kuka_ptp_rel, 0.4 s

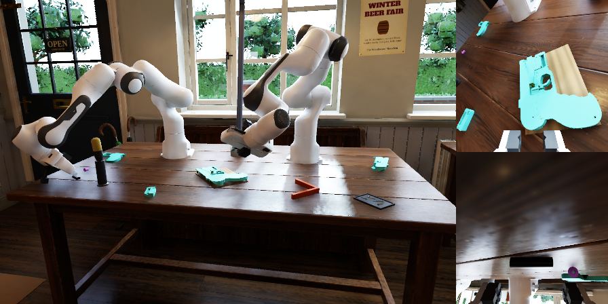R joints -16 56 -26 83 15 87 -15, 511 -697 37, -56 33 -76, -50 -86 0, 56. L joints -27 32 47 123 36 61 -167, 487 78 160, -52 -67 -54, -48 74 -46, 20. Camera 1712 312 474, -95 -21 -25, -21 98 -2

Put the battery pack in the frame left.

R: PTP_REL {A1 0.54, A2 -0.49, A3 0.16, A4 3.49, A5 0.17, A6 -2.89, A7 -0.29}
